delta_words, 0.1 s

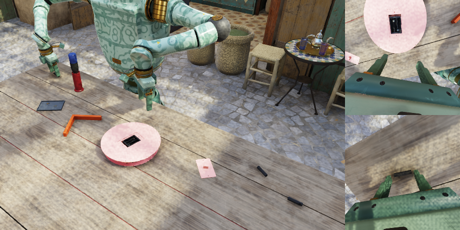R -642 811 1483, 8 99 10, 71 1 -71, 60. L -100 665 983, 0 100 -1, -42 1 91, 78. Base. Camera 836, 1 60 80, 100 -1 0

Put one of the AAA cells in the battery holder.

R right 4 away 3 tipnear 9 tipleft 9 close 1 L right 0 tipaway 0 B500500500
